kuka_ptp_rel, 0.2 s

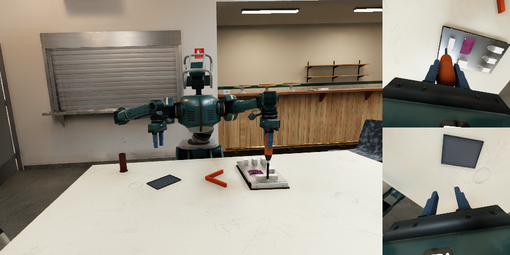R joints 85 60 -72 116 -86 104 -4, 399 -260 172, 0 0 -100, 87 -49 0, 40. L joints 101 25 -95 47 -82 97 -72, 617 251 200, -1 -1 -100, -100 6 0, 34. Torso joints 301. Base. Camera 1565 -147 467, -98 6 -18, 6 100 -4

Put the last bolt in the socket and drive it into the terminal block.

L: PTP_REL {A1 -0.16, A2 0.25, A3 0.00, A4 0.61, A5 -0.04, A6 -0.20, A7 0.35}
L: GRIP(0.4)
